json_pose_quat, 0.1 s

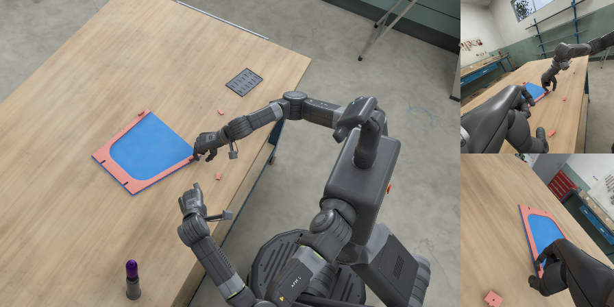R 567 31 51, 6 0 -100, 91 41 5, 9, tips 15 30 124, 15 64 125, 6 43 74, -10 40 66, -21 39 59. L 450 283 193, -7 -43 -90, -68 68 -28, 28, tips 16 -17 107, 16 -77 108, 6 -44 74, -10 -40 66, -22 -39 60. Base. Camera 157 1080 1631, 17 -57 -80, -89 -43 12
{"right": {"position": [0.567, 0.031, 0.051], "rotation": [0.024, 0.541, 0.840, 0.016], "gripper": 0.009, "thumb": [0.015, 0.030, 0.124], "index": [0.015, 0.064, 0.125], "middle": [0.006, 0.043, 0.074], "ring": [-0.010, 0.040, 0.066], "little": [-0.021, 0.039, 0.059]}, "left": {"position": [0.450, 0.283, 0.193], "rotation": [0.112, 0.349, -0.910, 0.196], "gripper": 0.028, "thumb": [0.016, -0.017, 0.107], "index": [0.016, -0.077, 0.108], "middle": [0.006, -0.044, 0.074], "ring": [-0.010, -0.040, 0.066], "little": [-0.022, -0.039, 0.060]}, "base": [0.000, 0.000, 0.000]}

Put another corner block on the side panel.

{"right": {"position": [0.554, 0.032, 0.048], "rotation": [0.017, 0.415, 0.909, 0.014], "index": [0.015, 0.064, 0.126], "little": [-0.021, 0.039, 0.060]}, "left": {"position": [0.449, 0.283, 0.192], "rotation": [0.113, 0.346, -0.911, 0.196], "gripper": 0.029, "thumb": [0.015, -0.017, 0.107]}}
